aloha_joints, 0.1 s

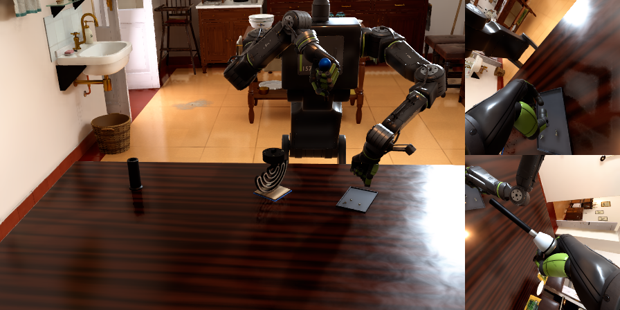R joints 82 11 -45 77 57 -86 -49, 625 -26 407, 62 -20 -76, 11 98 -16, 0, tips 35 63 103, 20 37 69, 5 36 69, -9 31 65, -22 30 62. L joints 78 25 -104 68 115 -86 -144, 454 137 47, 10 -17 -98, 99 3 10, 0, tips 17 -36 106, 18 -58 108, 6 -44 74, -10 -40 66, -21 -39 60. Torso joints 432. Base. Camera 1986 -103 828, -91 -11 -40, -11 99 -4
[1.361, 0.434, -1.819, 1.183, 2.006, -1.492, -2.511, 0.00, 0.017, -0.036, 0.106, 0.018, -0.058, 0.108, 0.006, -0.044, 0.074, -0.010, -0.040, 0.066, -0.021, -0.039, 0.060, 1.439, 0.199, -0.781, 1.347, 0.986, -1.504, -0.859, 0.00, 0.035, 0.063, 0.103, 0.020, 0.037, 0.069, 0.005, 0.036, 0.069, -0.009, 0.031, 0.065, -0.022, 0.030, 0.062, 0.432, 0.000, 0.000, 0.000]

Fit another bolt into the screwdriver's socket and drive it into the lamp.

[1.361, 0.435, -1.819, 1.185, 2.006, -1.492, -2.511, 0.00, 0.018, -0.036, 0.106, 0.018, -0.058, 0.107, 0.006, -0.044, 0.074, -0.010, -0.040, 0.066, -0.021, -0.039, 0.059, 1.369, 0.168, -0.821, 1.338, 0.895, -1.472, -0.716, 0.00, 0.034, 0.065, 0.102, 0.021, 0.044, 0.057, 0.005, 0.045, 0.055, -0.010, 0.041, 0.055, -0.021, 0.040, 0.049, 0.432, 0.000, 0.000, 0.000]
